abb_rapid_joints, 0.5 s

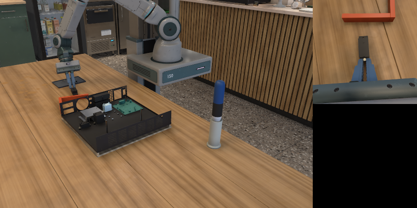R joints 116 50 -12 102 45 53 -150, -136 -436 782, 47 -7 -88, -18 -98 -1, 6. Torso joints 500. Base. Camera 1146 -868 1304, -72 54 -43, 59 81 0
MoveAbsJ [116.5,50.4,-11.9,101.7,45.0,52.8,-150.4], vmax, fine, tool0;
g_MoveTo 6.1;
Set_torso [500.3];
Set_base [0.0,0.0,0.0];

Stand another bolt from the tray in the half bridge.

MoveAbsJ [116.6,50.7,-11.7,101.6,45.1,52.6,-150.6], vmax, fine, tool0;
g_MoveTo 0.3;
